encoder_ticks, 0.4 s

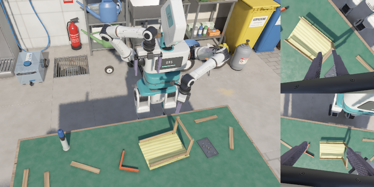R joints -8 144 50 97 -30 105 -134, 307 -211 553, 0 0 -100, 0 100 0, 128. L joints 123 8 -113 87 -55 73 -57, 440 -17 307, 0 -6 -100, -82 57 -4, 32. Torso joints 398. Base. Camera 1283 -536 1395, -68 20 -71, 24 97 4
1956,3690,2621,3152,1712,3239,520,128,3445,2138,762,3039,1428,2883,1397,32,398,0,0,2048

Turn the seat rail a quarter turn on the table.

1956,3691,2621,3151,1712,3239,520,128,3366,2059,693,3013,1390,2754,1634,32,398,0,0,2048
